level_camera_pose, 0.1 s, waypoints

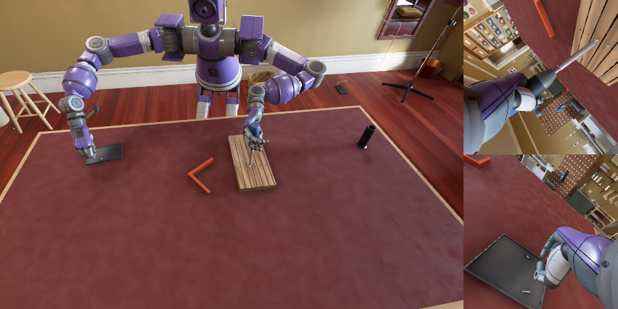R -585 760 700, 0 100 0, 34 0 -94, 2, tips 17 35 106, 18 59 108, 6 43 74, -10 40 66. L 128 588 606, 55 11 -83, 83 -17 53, 0, tips 19 -68 114, 21 -74 125, 5 -42 121, -13 -61 121. Base. Camera 789, 1 73 68, 100 -2 0
R354690425500600500534500406002t500500500i500500500m500500500r500500500 L532647401555511417583483553000t500500500i500500500m500500500r500500500 B500500500

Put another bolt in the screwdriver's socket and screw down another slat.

R354690425500600500533500406002t500501500m500500499r500500499 L532648402555513417583483553000t503480485i499510499m500506497 B499500500
